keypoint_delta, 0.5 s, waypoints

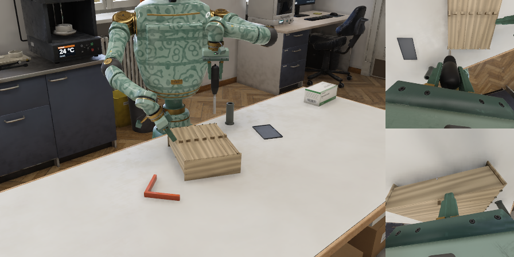R -84 734 1532, 49 86 13, -26 0 97, 0. L 95 519 1707, 0 100 0, -100 0 -4, 35. Base. Camera 834, 0 41 91, 100 0 0

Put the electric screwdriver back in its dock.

R501504500500500497497499506 L500499499535500502465500500 B500500500
